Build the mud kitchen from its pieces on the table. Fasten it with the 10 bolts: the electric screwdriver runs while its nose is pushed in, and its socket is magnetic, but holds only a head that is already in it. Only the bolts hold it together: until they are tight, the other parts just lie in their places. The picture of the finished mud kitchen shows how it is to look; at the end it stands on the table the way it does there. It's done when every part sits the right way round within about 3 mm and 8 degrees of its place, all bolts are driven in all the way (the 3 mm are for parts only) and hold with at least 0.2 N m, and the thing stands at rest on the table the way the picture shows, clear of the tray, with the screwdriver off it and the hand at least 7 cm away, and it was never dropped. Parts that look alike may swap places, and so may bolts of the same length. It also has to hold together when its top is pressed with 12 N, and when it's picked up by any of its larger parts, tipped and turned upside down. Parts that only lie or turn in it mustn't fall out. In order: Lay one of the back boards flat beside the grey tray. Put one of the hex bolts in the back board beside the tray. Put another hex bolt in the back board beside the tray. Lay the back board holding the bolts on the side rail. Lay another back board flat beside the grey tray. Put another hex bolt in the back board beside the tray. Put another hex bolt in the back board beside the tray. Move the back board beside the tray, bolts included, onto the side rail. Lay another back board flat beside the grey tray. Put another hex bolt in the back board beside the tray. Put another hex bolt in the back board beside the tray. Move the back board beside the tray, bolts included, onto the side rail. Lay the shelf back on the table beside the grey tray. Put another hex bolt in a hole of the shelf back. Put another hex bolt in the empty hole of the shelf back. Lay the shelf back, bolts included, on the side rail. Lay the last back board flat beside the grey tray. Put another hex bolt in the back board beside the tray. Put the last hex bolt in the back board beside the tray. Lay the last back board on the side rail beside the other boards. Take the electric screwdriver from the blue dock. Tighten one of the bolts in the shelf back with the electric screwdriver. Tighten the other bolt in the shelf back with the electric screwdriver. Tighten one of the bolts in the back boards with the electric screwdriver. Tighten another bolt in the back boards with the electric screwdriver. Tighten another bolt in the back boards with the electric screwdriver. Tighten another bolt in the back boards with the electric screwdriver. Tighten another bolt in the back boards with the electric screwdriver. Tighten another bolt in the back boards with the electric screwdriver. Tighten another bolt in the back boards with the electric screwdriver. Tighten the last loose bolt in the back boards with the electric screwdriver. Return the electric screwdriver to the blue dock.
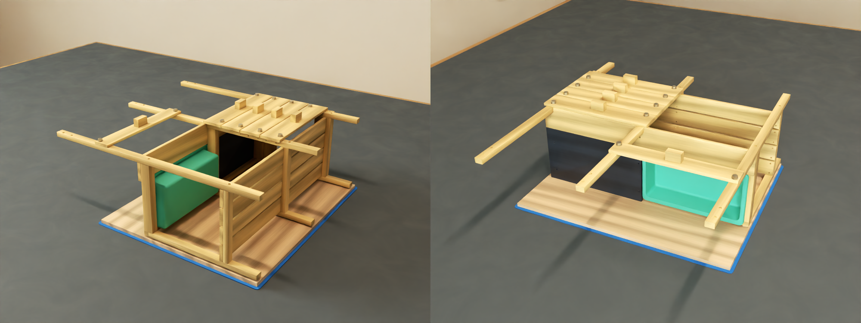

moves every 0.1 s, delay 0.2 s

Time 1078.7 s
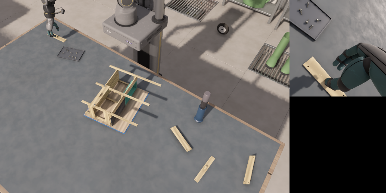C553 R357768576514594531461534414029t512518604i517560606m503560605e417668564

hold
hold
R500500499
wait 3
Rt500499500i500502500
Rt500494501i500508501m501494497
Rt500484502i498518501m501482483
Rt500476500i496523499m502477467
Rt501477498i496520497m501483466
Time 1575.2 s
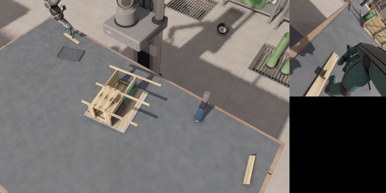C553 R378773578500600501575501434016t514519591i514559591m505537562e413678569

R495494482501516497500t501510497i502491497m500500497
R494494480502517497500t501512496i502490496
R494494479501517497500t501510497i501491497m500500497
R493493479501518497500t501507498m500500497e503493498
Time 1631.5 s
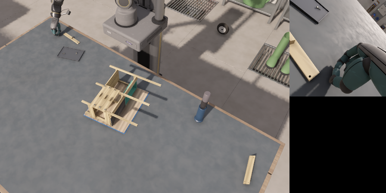C553 R355782587508600496460500408000t515534590i516545591m505537555e411684585

hold
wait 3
Rt501501500
Ri500498499
Rt500501500i500499500
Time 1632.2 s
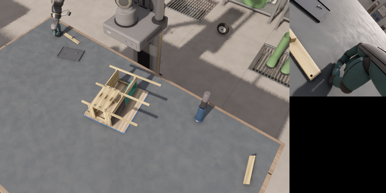C553 R355783587508600496460499408000t515534590i516545591m505537555e410685585

Rt500499500i500501500
Ri500502500
Rt500497500i500503500
Rt500496500i500504500m500500502
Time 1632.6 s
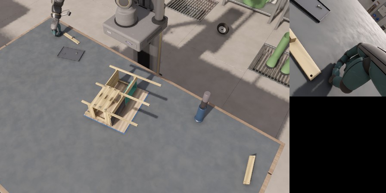C553 R355783587508600496460499408000t515534590i516545591m505537555e410685585

Ri499503500m500500505
Rm500500505
Rm500500505
R499500500t500499500m500500502
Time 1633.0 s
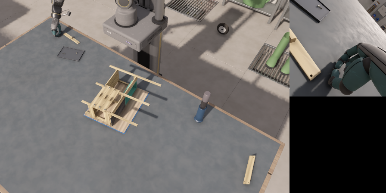C553 R355783587508600496460499408000t515531590i516549591m505537557e410685585

R498501501m500500502
R498501501
hold
R500501499
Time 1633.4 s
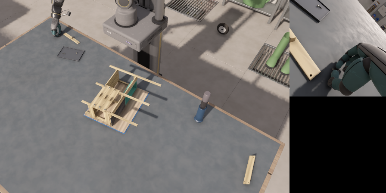C553 R355783587508600496460499408001t515530590i515550591m505536561e410685585

R501502499
hold
hold
Ri500500501
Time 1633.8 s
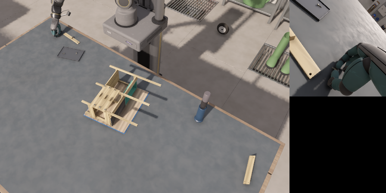C553 R355784587508600496460499408001t515529590i515550591m505536562e410686585

Rt500499501
Ri500501501
Rt500501501i500499501
Rt500502499i500498499
Rt500504498i500496498m500500498
R500501499t500506497i501494497m500500497
hold
Rm500500497
